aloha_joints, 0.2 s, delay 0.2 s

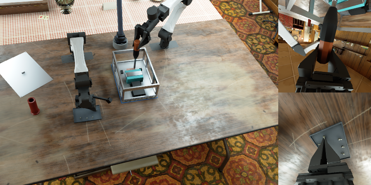R joints -3 38 79 63 87 103, 500 -273 776, 1 5 -100, 96 -28 -1, 2. L joints 57 -36 137 8 92 1, 248 24 968, 55 -77 -33, 81 58 0, 34. Camera 1401 -410 2071, -58 25 -78, 29 95 9
[0.989, -0.623, 2.391, 0.141, 1.608, 0.012, 0.45, -0.054, 0.657, 1.378, 1.102, 1.524, 1.801, 0.02]

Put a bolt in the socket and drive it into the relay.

[0.989, -0.623, 2.391, 0.141, 1.608, 0.012, 0.32, -0.054, 0.657, 1.378, 1.102, 1.525, 1.801, 0.00]
